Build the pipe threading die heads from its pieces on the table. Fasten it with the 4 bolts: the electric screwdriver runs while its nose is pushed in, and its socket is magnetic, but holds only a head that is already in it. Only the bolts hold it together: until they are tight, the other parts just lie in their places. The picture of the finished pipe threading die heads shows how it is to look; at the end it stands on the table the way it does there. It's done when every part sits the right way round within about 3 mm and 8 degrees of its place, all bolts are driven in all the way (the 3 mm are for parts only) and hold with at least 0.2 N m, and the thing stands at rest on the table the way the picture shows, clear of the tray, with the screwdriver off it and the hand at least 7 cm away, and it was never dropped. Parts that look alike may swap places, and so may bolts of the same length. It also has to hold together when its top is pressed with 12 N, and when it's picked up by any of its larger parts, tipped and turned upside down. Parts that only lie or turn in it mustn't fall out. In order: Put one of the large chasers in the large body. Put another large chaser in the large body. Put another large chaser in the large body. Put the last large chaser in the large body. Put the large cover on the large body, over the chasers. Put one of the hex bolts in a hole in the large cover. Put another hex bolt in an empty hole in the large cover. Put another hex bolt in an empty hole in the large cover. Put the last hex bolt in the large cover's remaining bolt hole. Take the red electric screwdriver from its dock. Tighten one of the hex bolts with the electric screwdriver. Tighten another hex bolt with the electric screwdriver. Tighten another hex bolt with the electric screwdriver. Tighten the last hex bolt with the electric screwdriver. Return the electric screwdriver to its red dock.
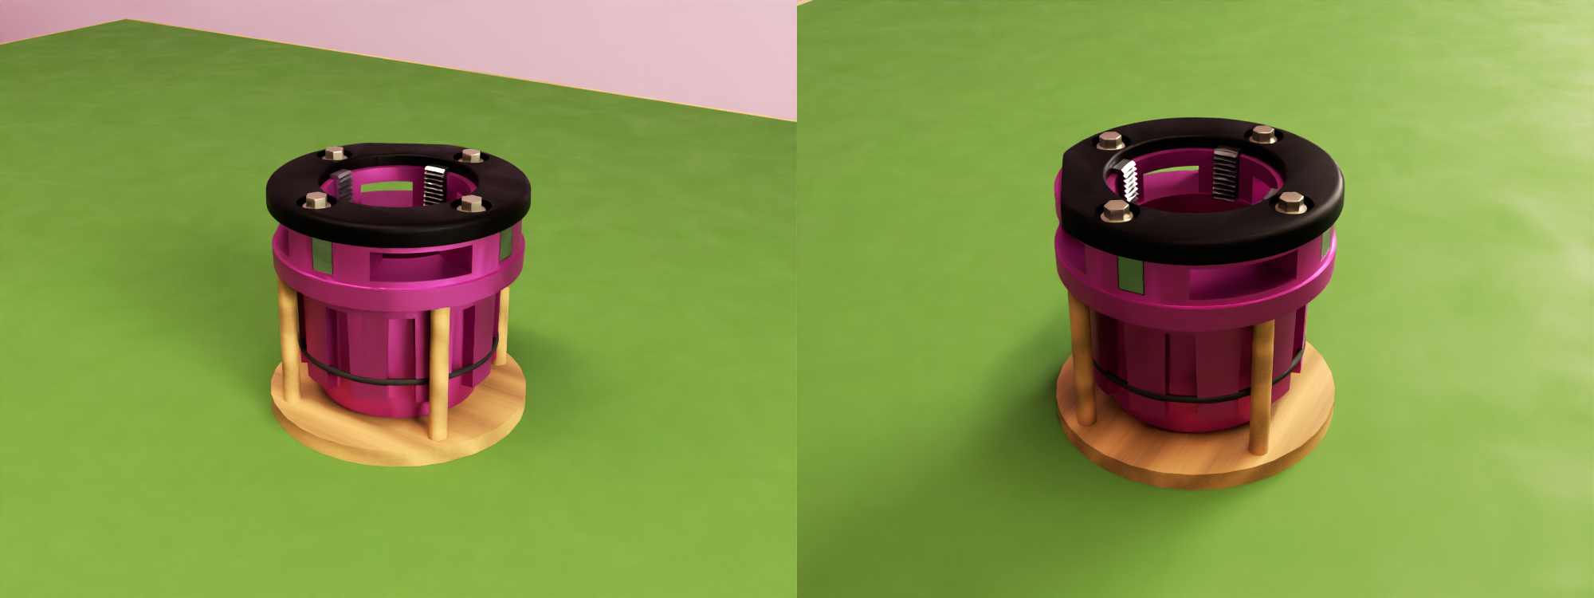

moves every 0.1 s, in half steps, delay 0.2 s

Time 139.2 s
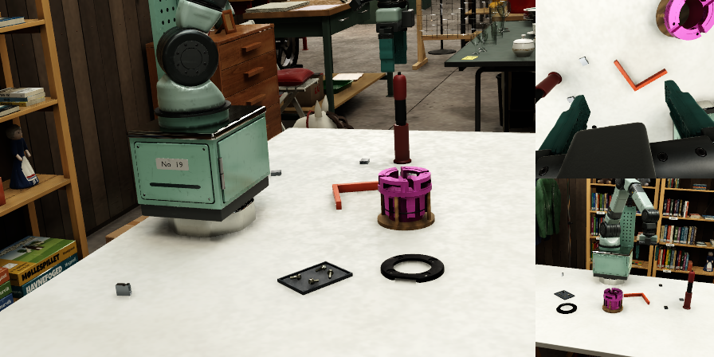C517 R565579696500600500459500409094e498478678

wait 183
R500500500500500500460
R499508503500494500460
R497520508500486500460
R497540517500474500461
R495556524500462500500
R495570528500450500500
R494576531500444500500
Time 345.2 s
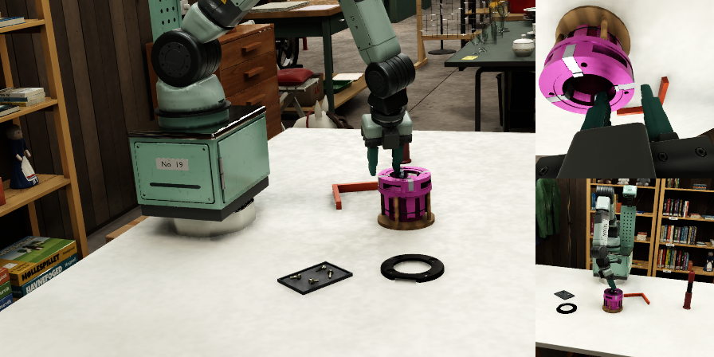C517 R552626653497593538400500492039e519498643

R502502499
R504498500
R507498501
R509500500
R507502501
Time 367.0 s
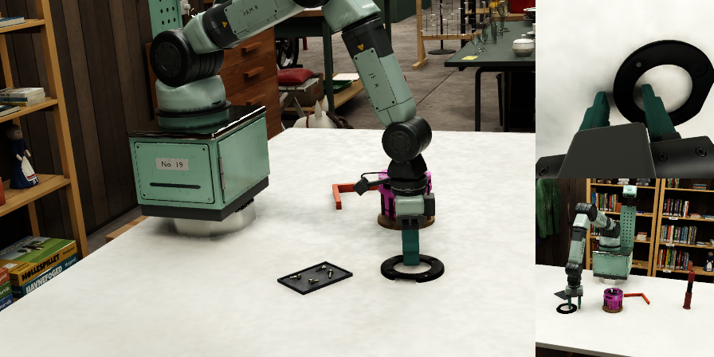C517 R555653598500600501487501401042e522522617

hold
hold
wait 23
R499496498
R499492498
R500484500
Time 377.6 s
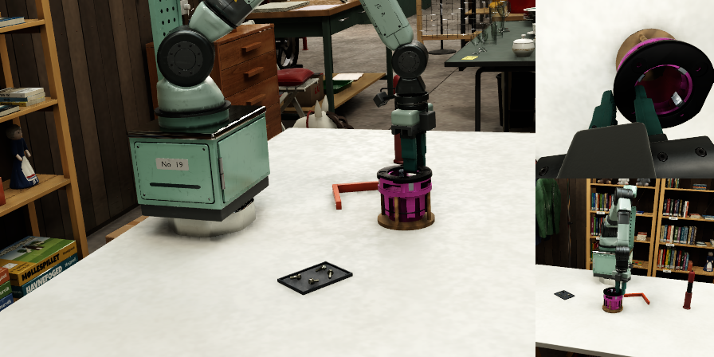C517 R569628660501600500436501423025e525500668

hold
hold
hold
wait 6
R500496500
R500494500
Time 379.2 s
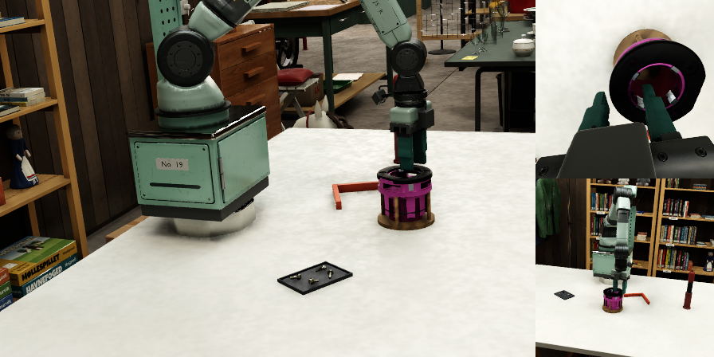C517 R568626659501600500436501423050e524499667

R474498472
R481504478
R489506485
R492510492501500502500
R497510497
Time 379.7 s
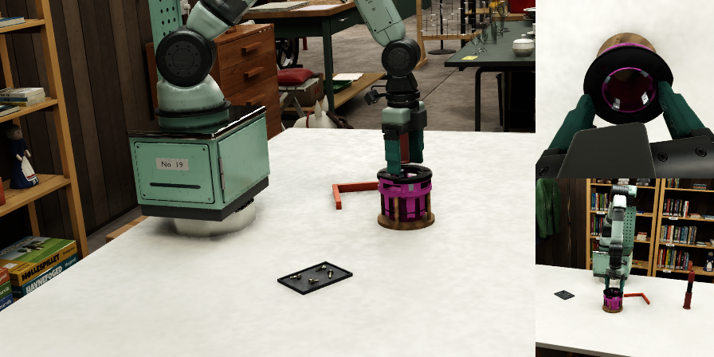C517 R563625652500600500436500423079e521496663

R500508500
R501506502
hold
hold
hold
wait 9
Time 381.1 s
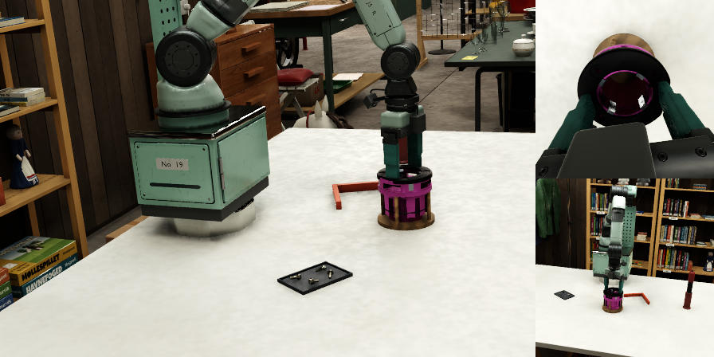C517 R562626651500600500436500423079e522497662

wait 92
R500500500
R499496498
R495488494
R489478485501502502500
R481472471504504505500
R472470456505506506500
R457474443508508508500
R448478433509508509500
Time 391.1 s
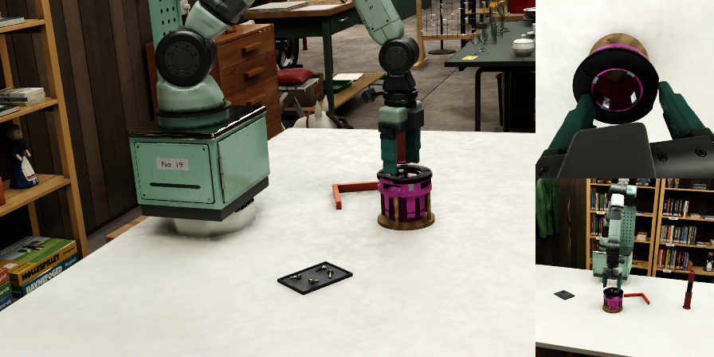C517 R560622648498600501435500424079e519494660

R442484428509508511500
R443490427509508511500
R443496425511510510500
R442504423511510510500
R444510424511510510500
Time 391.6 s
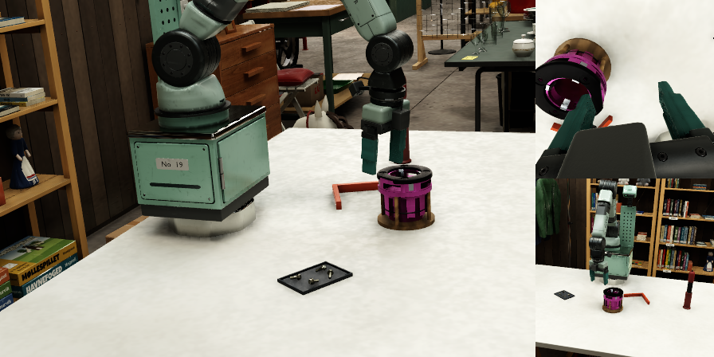C517 R547617631491599509430500429079e513491647

R446516423509510511500
R446524428510510509500
R445532430510508509500
R445534435510508509500
R446536437509508509500
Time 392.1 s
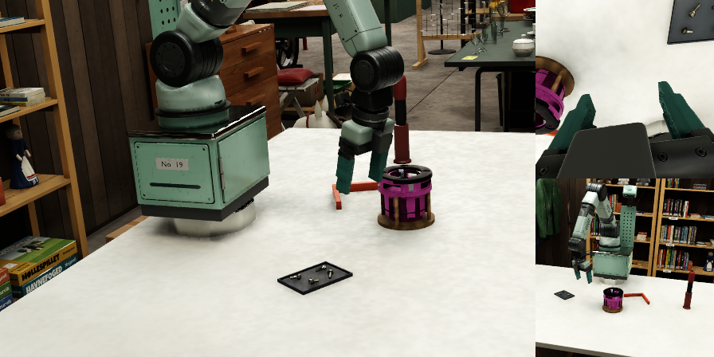C517 R533620612483597520424500435079e510495631

R448544431510510509500
R449550431510508509500
R453552433510508507500
R457550443509508505500
R459552448507508506500
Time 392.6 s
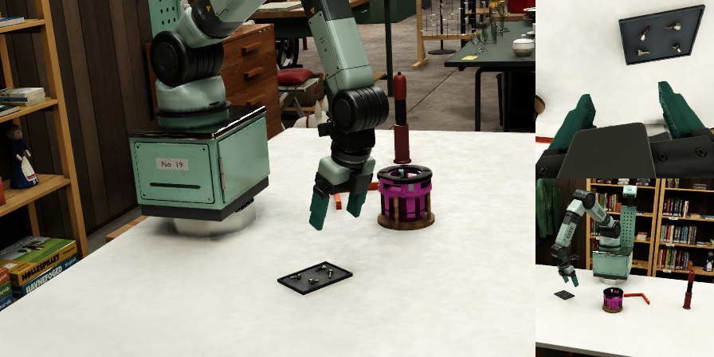C517 R519631594478593531419500441079e509508614

R463548455507506506500
R475532469
R485518481503502501500
R497508493
hold
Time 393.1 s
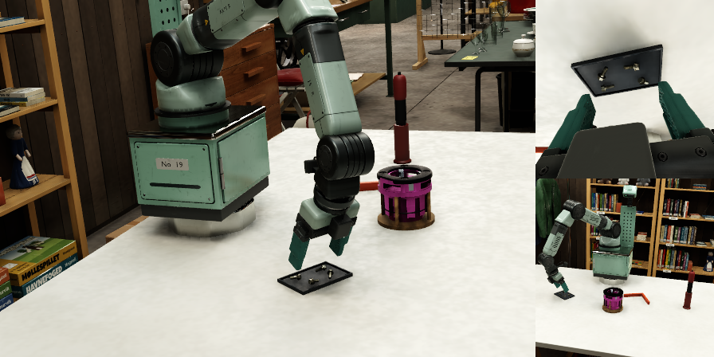C517 R510642582476589538416500446079e507522601

hold
hold
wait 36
R500500500500500500460
R501498502498506501460e505498506
R503496503497512499460
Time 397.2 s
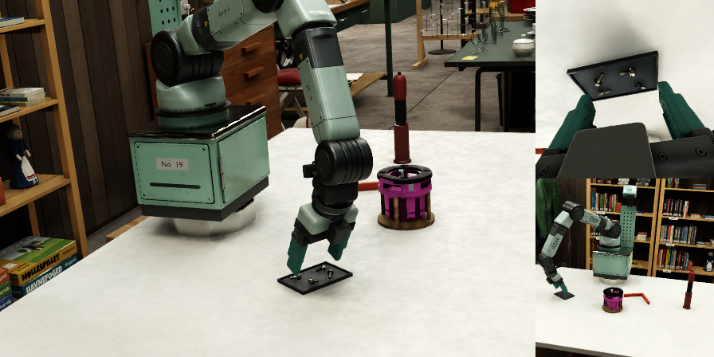C517 R509643581476589538416500446079e506523600

R509492505495526498460
R513488510492542497468
R515486513489556496500
R515486515488562497500
R518488516486568498500
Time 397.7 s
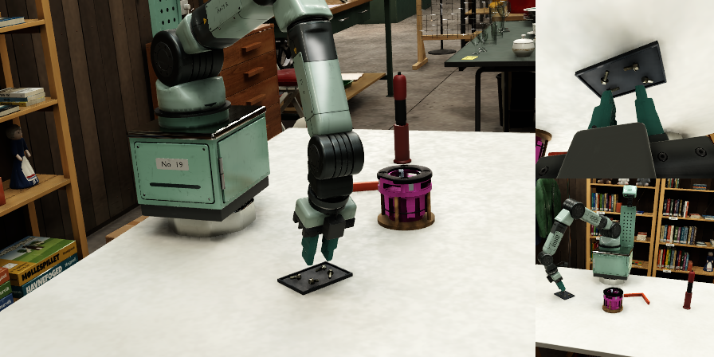C517 R511642583486591539406499467024e506520601

R521490517485570500500
R519492518484574503500
R519496518485574505500
R520500515485574507500
R523502516485574507500
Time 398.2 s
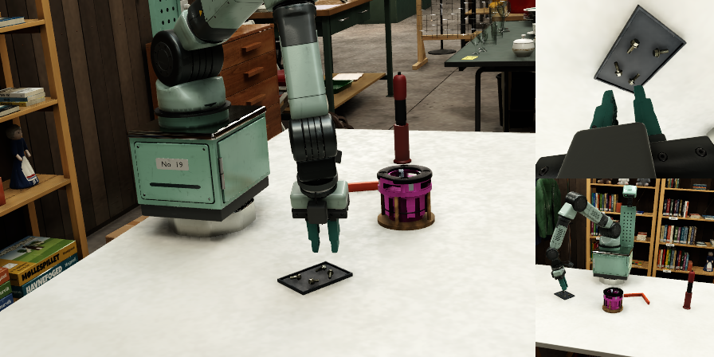C517 R516639587507596528404499528024e502510605

R524506520487578510500
R522510521488580512500
R519516518490572511500
R510518513491560510500
R504520509497540508500
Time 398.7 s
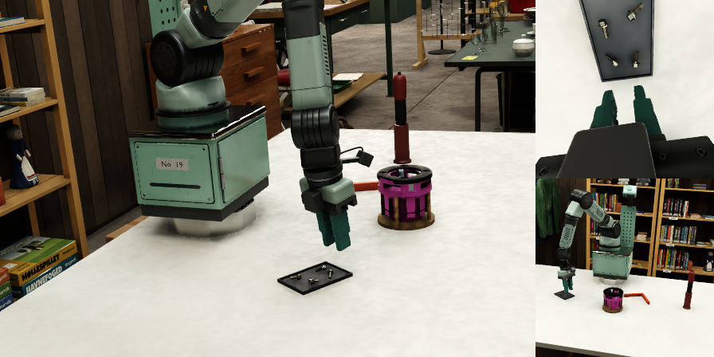C517 R522641592511599509444499583024e507506613

R499522507498524505500
R496516502499512503500
R496510502
hold
hold
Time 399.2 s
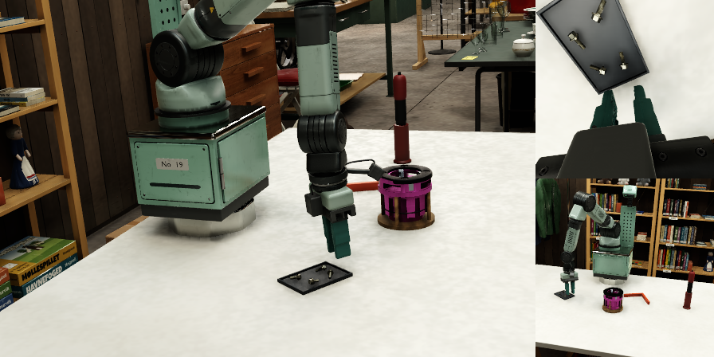C517 R522645594508600503468499595024e512509616

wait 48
R500500500500500500492
hold
R499502498
R496506500
R494508501499498498500
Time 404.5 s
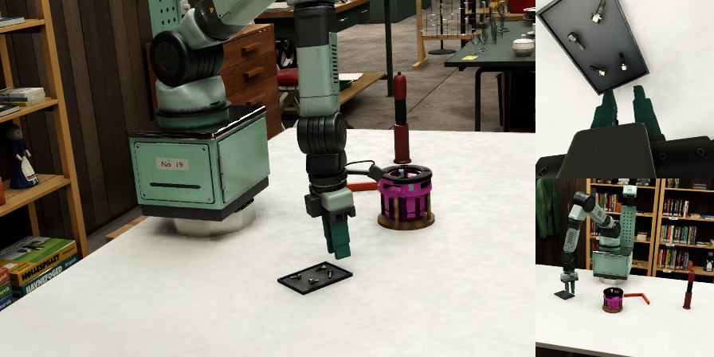C517 R522646594508600504468499595016e512509615

R489510500
R487512501
R487512501
R491512500
R493512499
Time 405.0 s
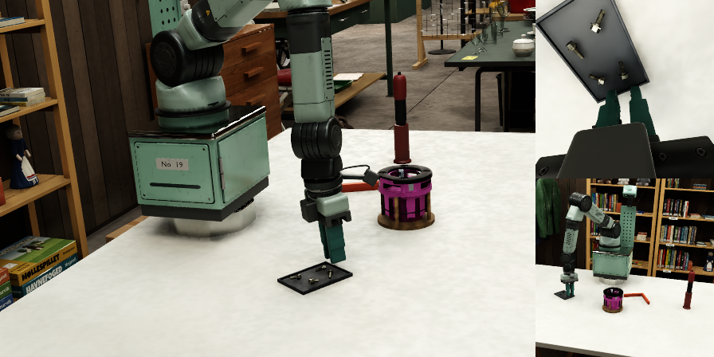C517 R520648594509600503467500594016e509510611

R496512500
R496510500
R498508501
R497504499
R498502501
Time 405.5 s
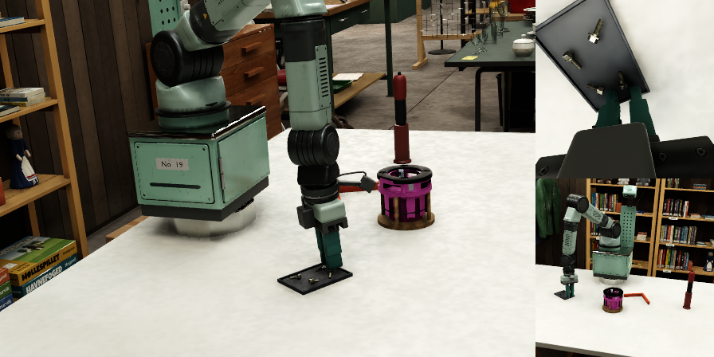C517 R518651593508600503467500594016e506512607

hold
hold
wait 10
R500500500500500500484
hold
hold
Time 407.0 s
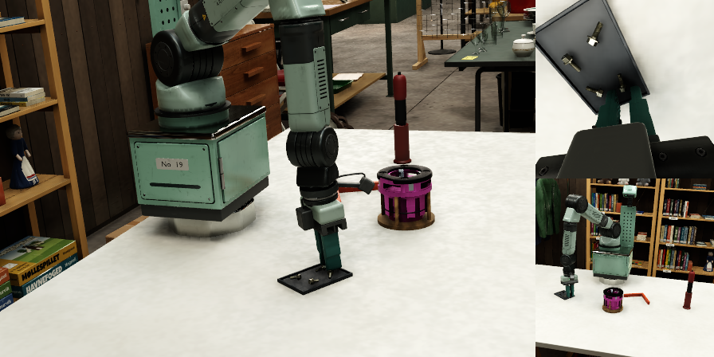C517 R518651594509600503467500594016e505513605

hold
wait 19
R500496500
R500492500
R502482504501498497500
R506472508502494495500
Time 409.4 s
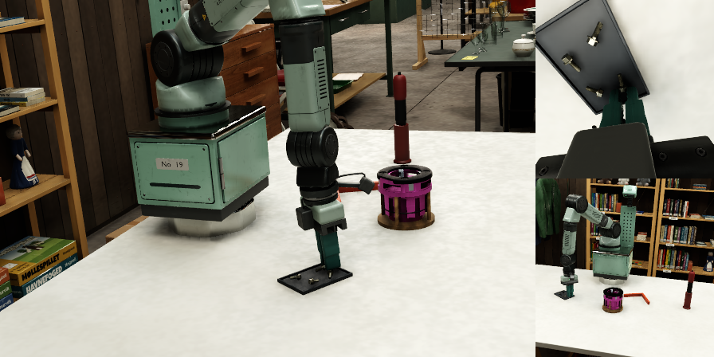C517 R518651594509600503467500594008e505513606

R519458518505490487500
R531448530510484478500
R542438545515476469500e433458488
R550434559519472463500
R556434563523470459500
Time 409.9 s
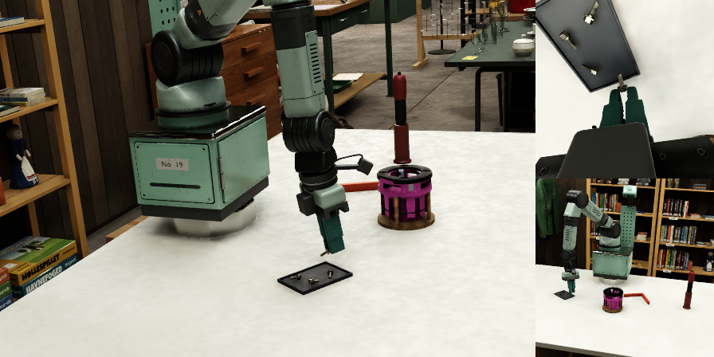C517 R521643597517598508460500592008e499505606

R556436563528468459500
R555442561529468461500
R555446561529468463500
R555454559532468464500
R552458558536468467500
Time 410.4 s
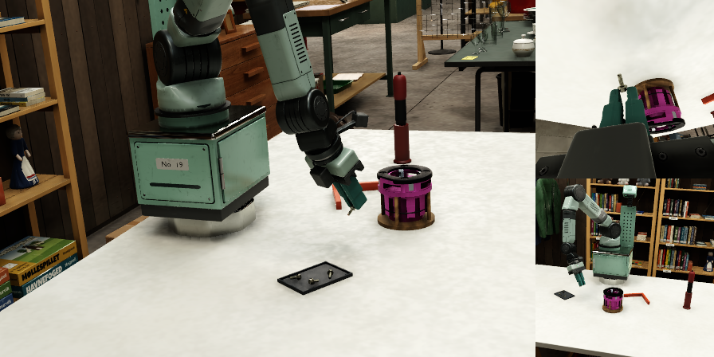C517 R535626613542584534437500578008e486500604

R549464557538468468500
R549470555539468470500
R552476558541468473500
R553482560540468476500
R551490552539470478500
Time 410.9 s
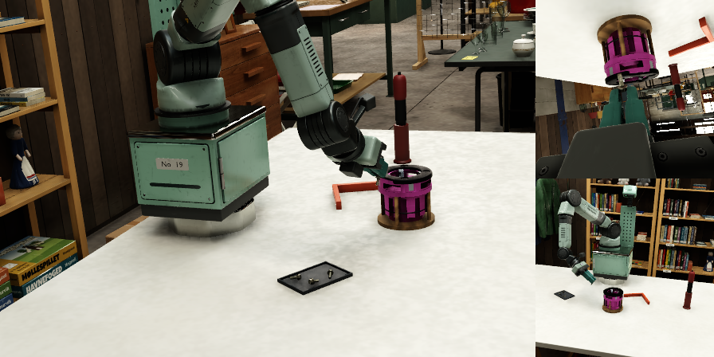C517 R548616627548554569418500557008e488510597

R547496542538472481500
R536504532531478486500
R527506525523484492500
R512508512511494495500
R504506505505498498500
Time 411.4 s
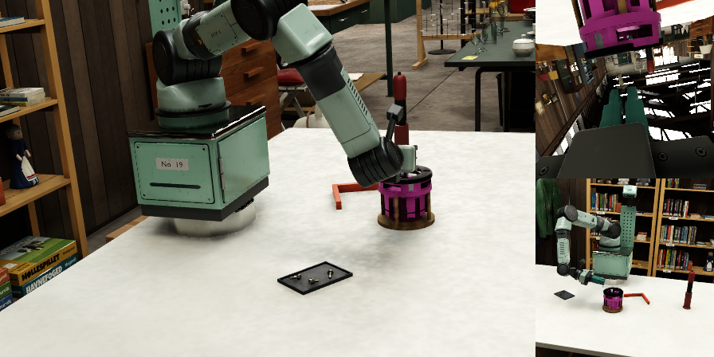C517 R560614640533520592406500534008e500532592

R500504500
hold
hold
hold
hold
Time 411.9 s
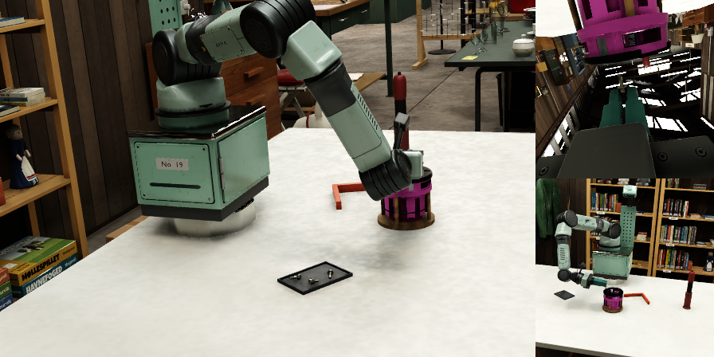C517 R561615641531514594405500531008e502537591

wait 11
R500502500
R498504501
R498506501
R497508499
R497510499498500501500
R497508499
R500506500
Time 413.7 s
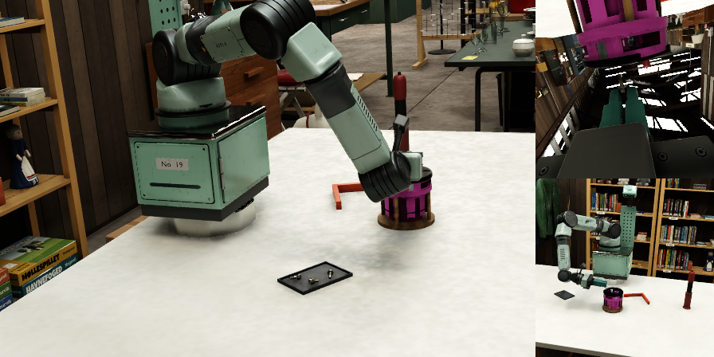C517 R561616641531514594405500531008e502538591

R500508500
R500508500
R500506500
R500504500
R500504500
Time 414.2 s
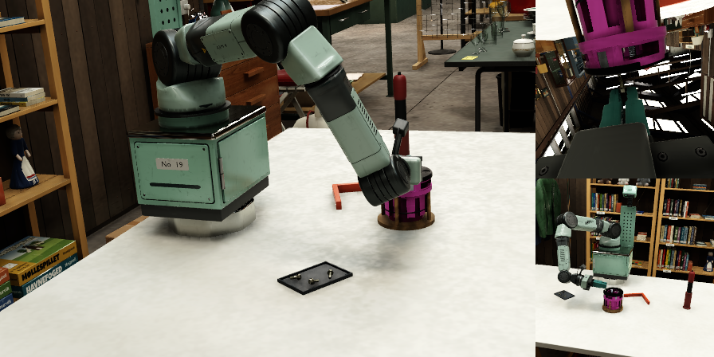C517 R561618641531514594405500531008e502539591

R500504500
hold
R500502500
R500502500
hold
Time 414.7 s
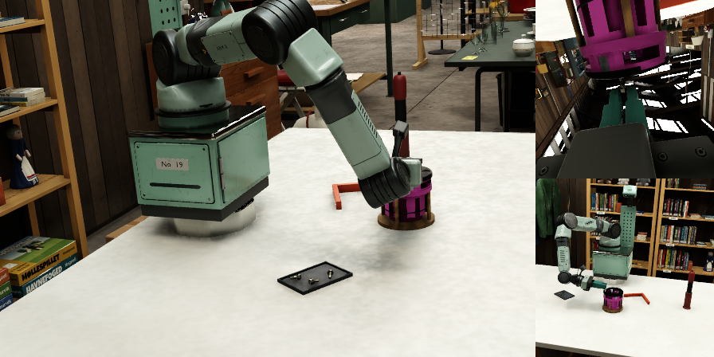C517 R561619641531514594405500531008e502540591

R498502501
R498504501
hold
R499504498
hold
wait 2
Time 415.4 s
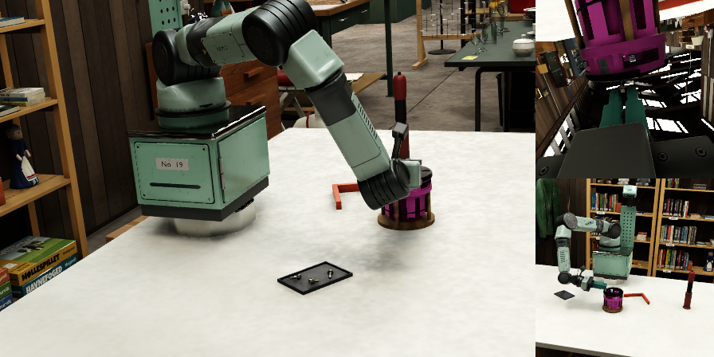C517 R561620642531514594405500531008e502540591

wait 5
R499502498
hold
R499504498
R501506497
R500508500
R500506500
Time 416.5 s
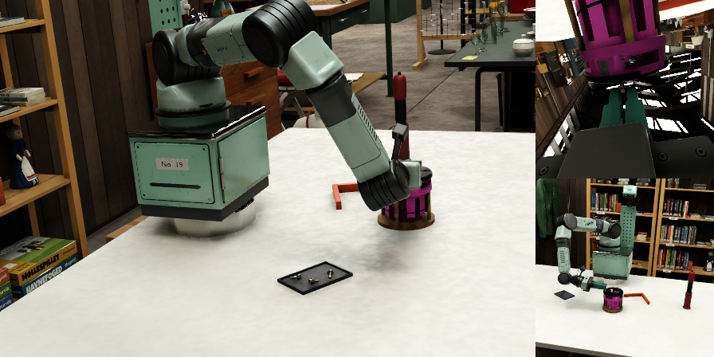C517 R560620641531514594405500531008e502541591

R500504500
hold
R500502500
hold
hold
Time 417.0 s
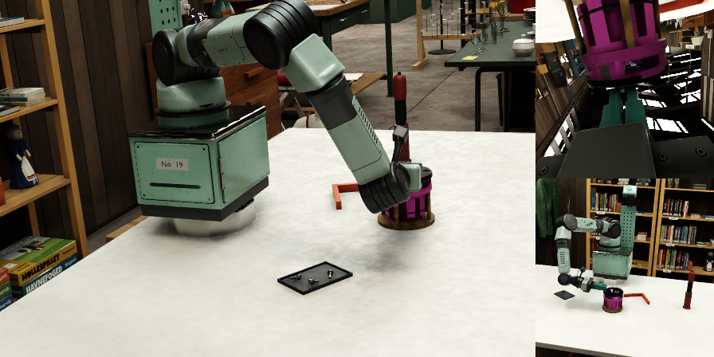C517 R561621642530514594405500531008e503542591

hold
hold
R499502498500500500514
R499502498500500500511
hold
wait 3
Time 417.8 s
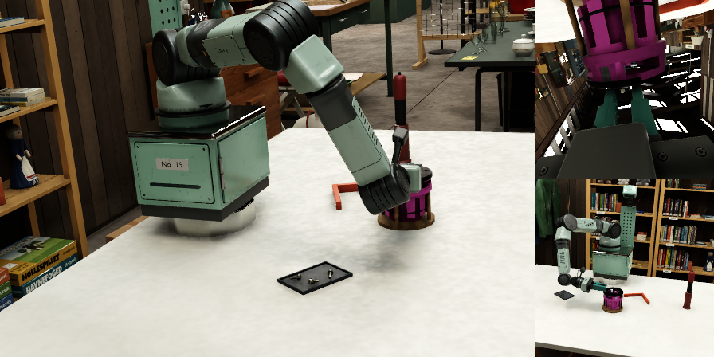C517 R560622641531514594405500531019e503542590

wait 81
R501498502
R501496502
R499490498498500501500
R496486495496498502500
R487484486488498503505
R479486477481498506500
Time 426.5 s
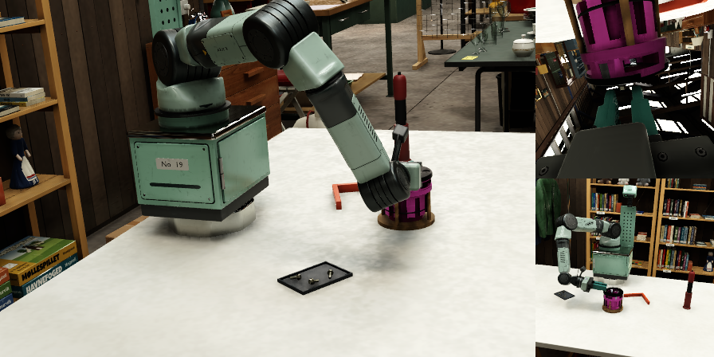C517 R560620641530515594405500531019e503541591

R468492462469496509500
R458500449459494512500
R450508441454494514500
R447514440452494515500
R446516443452494515500
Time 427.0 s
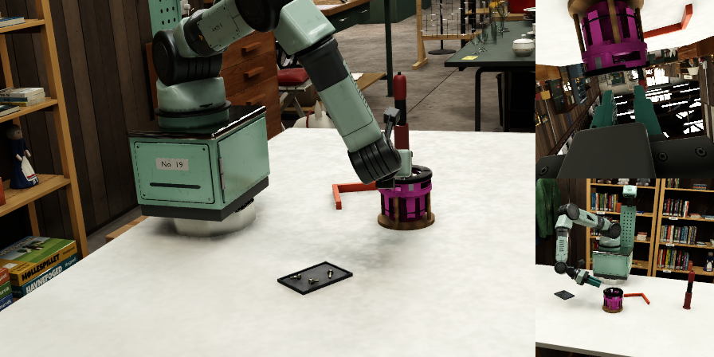C517 R553619632526540588404501528024e500526594

R444516442451494513500
R444522444453494512500
R445530439451494513500
R444538437448494512500
R446544438450494511500
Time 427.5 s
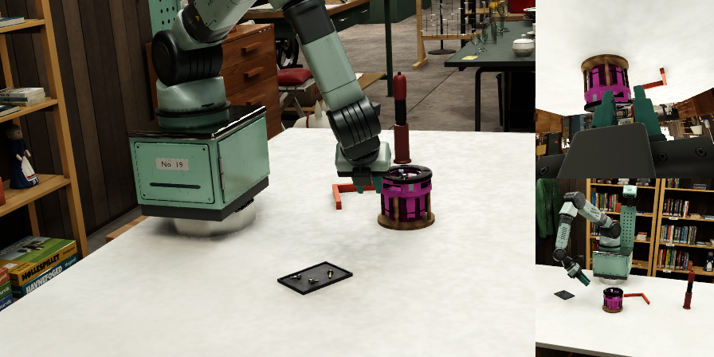C517 R539624617515575564403500523024e498509603

R447552440452494510500
R450554446452494510500
R451552449457496511500
R458548455462496508500
R468544462472496506500
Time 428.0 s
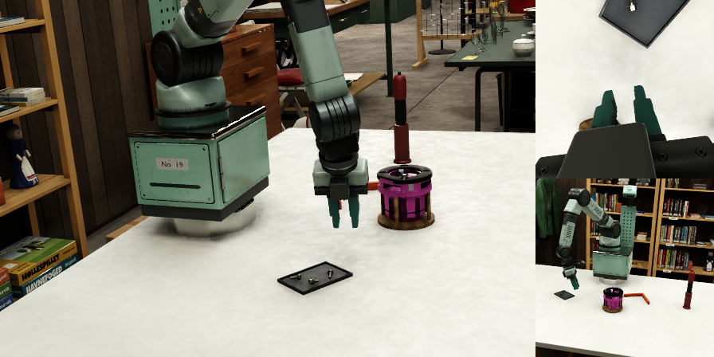C517 R525636602505596527402500518024e501504609

R478536470480498504500
R487526480488498503500
R493516490
R498508495
hold
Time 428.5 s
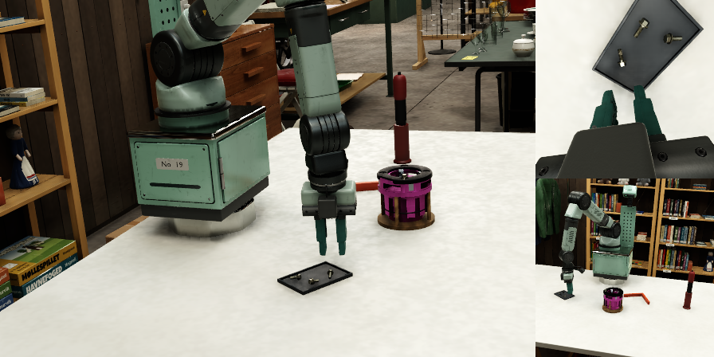C517 R519645594501600509401500516024e506508609

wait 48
R500500500500500500491
hold
R499502498
R498504496
R498508495
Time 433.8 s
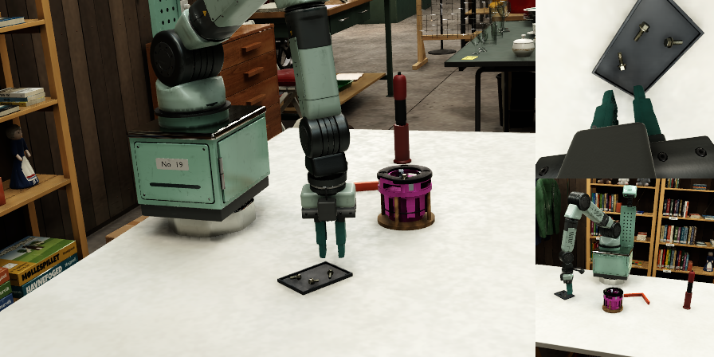C517 R519646594501600508401500516016e506509609

R497510493
R494512492500498500500
R496514491
R498514490
R499512492
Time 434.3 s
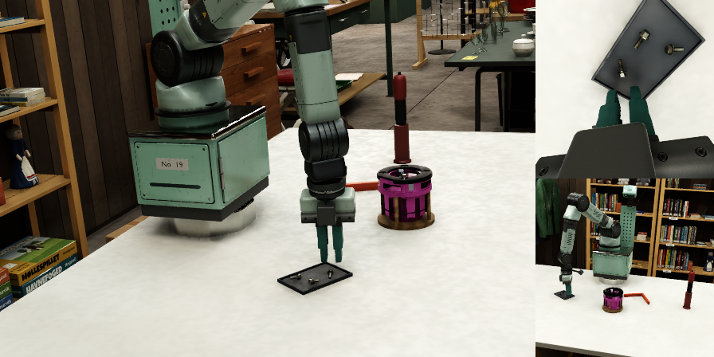C517 R518647592501600508401500516015e505511607

R498510495
R498508496
R500506496
R500504496
R499504498
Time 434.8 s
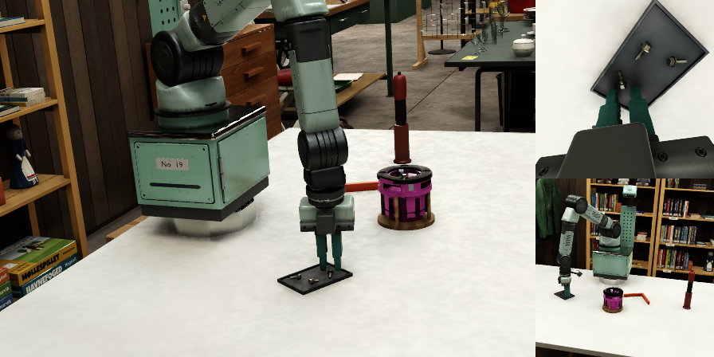C517 R517651590501600508401500515015e505514605

hold
hold
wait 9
R500500500502500499485
hold
hold
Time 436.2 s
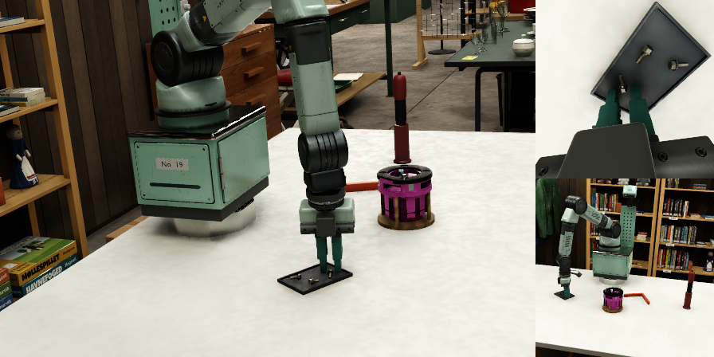C517 R517651590501600508401500515015e505514604

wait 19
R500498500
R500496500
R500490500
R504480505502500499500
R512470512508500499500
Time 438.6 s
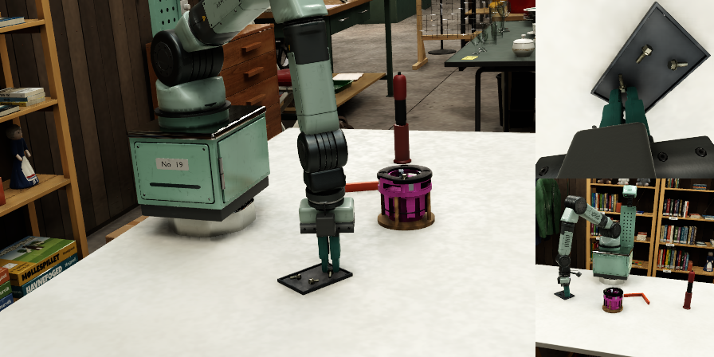C517 R517651590501600509401500515008e505514604

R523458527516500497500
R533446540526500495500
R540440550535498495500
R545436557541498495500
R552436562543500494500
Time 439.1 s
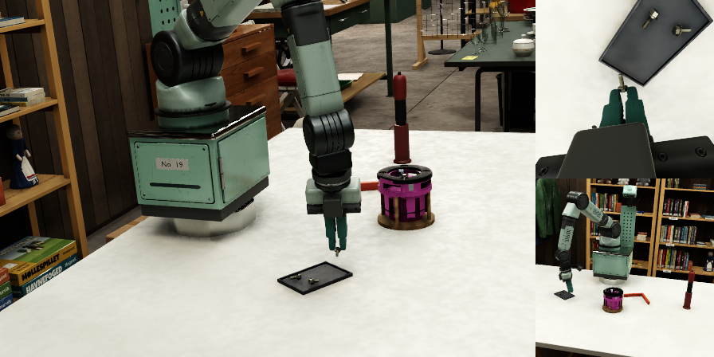C517 R522641596504597522401500515008e503508607

R553440564543502494500
R555442570545500493500
R554446572547500492500
R552454569547500492500
R551462561545500493500
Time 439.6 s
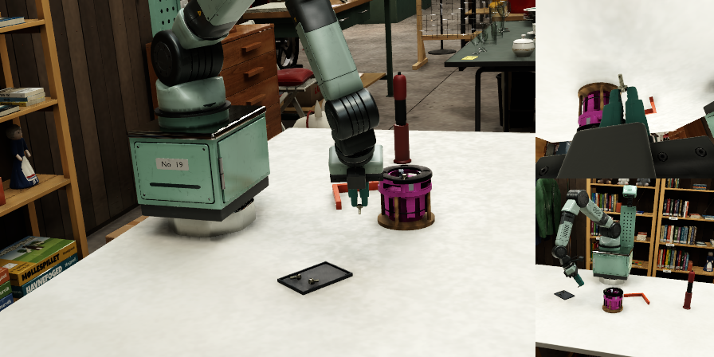C517 R536625612508582557401500514008e500506607

R555468561545500493500
R560472565547500492500
R564476570549500491500
R565478572551500492500
R560484570549502491500
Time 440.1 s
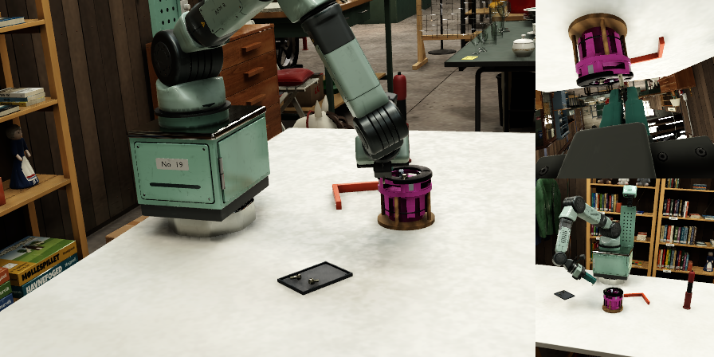C517 R550616629511552585401500514008e503515602

R553492564545502493500
R539500548532502494500
R527508532523500497500
R514510516513500499500
R505510506
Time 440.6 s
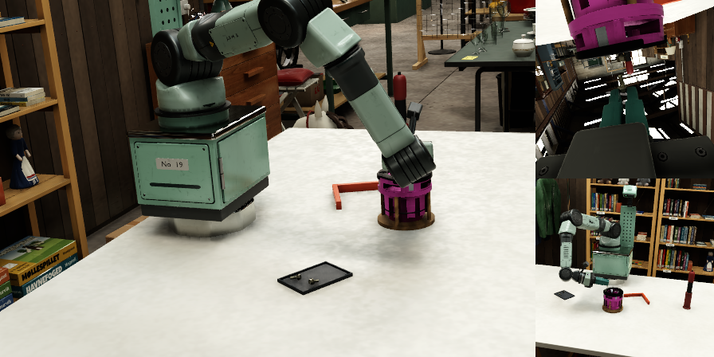C517 R563613645514518597401500514008e510534598

R501506502
hold
hold
hold
hold
hold
